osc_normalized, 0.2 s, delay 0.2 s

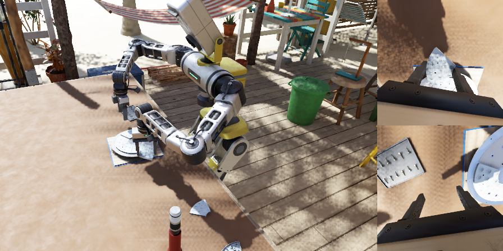R 389 -239 84, 1 -1 -100, -2 100 -1, 78. L 377 86 65, 0 1 -100, 96 -29 0, 62. Base. Camera 682 1039 873, -39 -73 -55, -89 45 4

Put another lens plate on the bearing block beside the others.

[0.000, -0.004, 0.001, 0.000, 0.000, 0.000, -0.41, -0.085, -0.195, 0.011, 0.009, 0.010, -0.096, 0.05, 0.000, 0.000, 0.000]
